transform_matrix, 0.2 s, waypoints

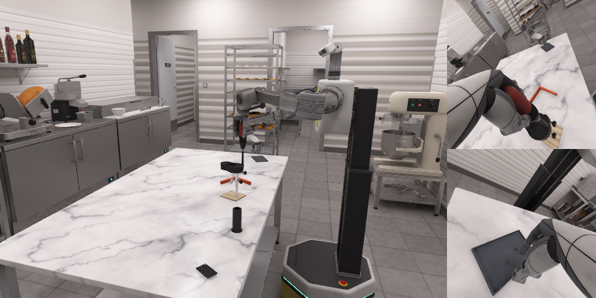R 555 -451 805, 0 0 -100, -82 57 0, 3, tips 17 37 122, 19 65 124, 7 47 80, -11 44 71. L 487 325 1104, -2 -4 -100, -50 87 -3, 28, tips 16 -32 133, 25 -77 135, 7 -75 135, -11 -72 131. Base. Camera 144 1842 1424, 27 -93 -24, -96 -28 0
right matrix: -0.570 -0.821 -0.001 0.555 -0.821 0.570 0.001 -0.451 0.000 0.002 -1.000 0.805; gripper: 0.003; thumb: 0.017 0.037 0.122; index: 0.019 0.065 0.124; middle: 0.007 0.047 0.080; ring: -0.011 0.044 0.071
left matrix: -0.867 -0.497 -0.020 0.487 -0.496 0.867 -0.041 0.325 0.038 -0.026 -0.999 1.104; gripper: 0.028; thumb: 0.016 -0.032 0.133; index: 0.025 -0.077 0.135; middle: 0.007 -0.075 0.135; ring: -0.011 -0.072 0.131
base: 0.000 0.000 0.000

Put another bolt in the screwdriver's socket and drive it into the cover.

right index: 0.018 0.065 0.124
left matrix: -0.867 -0.497 -0.020 0.487 -0.496 0.867 -0.042 0.325 0.038 -0.026 -0.999 1.105; gripper: 0.014; thumb: 0.011 -0.070 0.116; index: 0.022 -0.048 0.125; middle: 0.007 -0.064 0.131
